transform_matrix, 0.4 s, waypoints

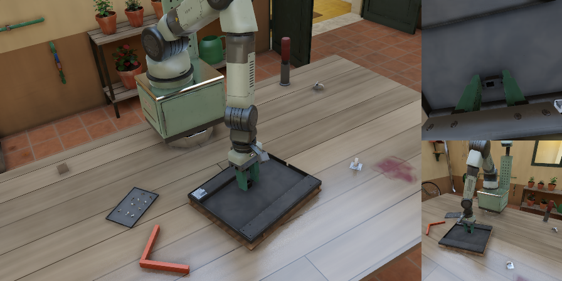R 415 9 53, 8 2 -100, 23 -97 0, 40. Camera 1191 -469 869, -73 35 -58, 48 87 -9
matrix: 0.969 0.233 0.079 0.415 0.232 -0.972 0.020 0.009 0.081 -0.001 -0.997 0.053; gripper: 0.040

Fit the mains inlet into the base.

matrix: 0.969 0.235 0.083 0.413 0.234 -0.972 0.020 0.007 0.085 0.000 -0.996 0.050; gripper: 0.030
